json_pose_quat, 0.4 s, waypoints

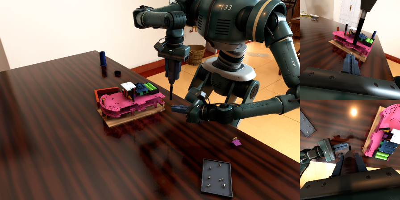R 435 76 244, 0 0 -100, 34 -94 0, 31. L 432 100 96, 33 -92 -21, -94 -34 0, 2. Base. Camera 1031 685 634, -53 -67 -51, -78 62 0
{"right": {"position": [0.435, 0.076, 0.244], "rotation": [0.001, -0.985, -0.174, -0.002], "gripper": 0.031}, "left": {"position": [0.432, 0.100, 0.096], "rotation": [0.362, 0.637, -0.447, 0.513], "gripper": 0.002}, "base": [0.000, 0.000, 0.000]}

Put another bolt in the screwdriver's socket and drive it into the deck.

{"right": {"position": [0.435, 0.076, 0.245], "gripper": 0.000}, "left": {"position": [0.435, 0.090, 0.099], "rotation": [0.361, 0.637, -0.448, 0.513], "gripper": 0.000}}
